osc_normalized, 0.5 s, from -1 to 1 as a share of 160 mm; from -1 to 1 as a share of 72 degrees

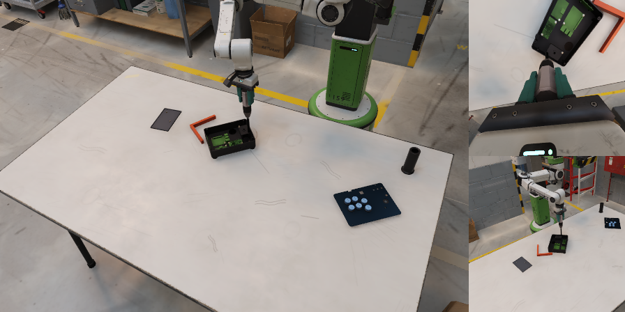R 657 -221 987, 0 0 -100, -9 -100 0, 33. Base. Camera 1657 374 1897, -57 -39 -73, -48 87 -9

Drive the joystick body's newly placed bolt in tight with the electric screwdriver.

[0.000, 0.000, 0.000, 0.000, 0.000, 0.000, 1.00, 0.000, 0.000, 0.000]
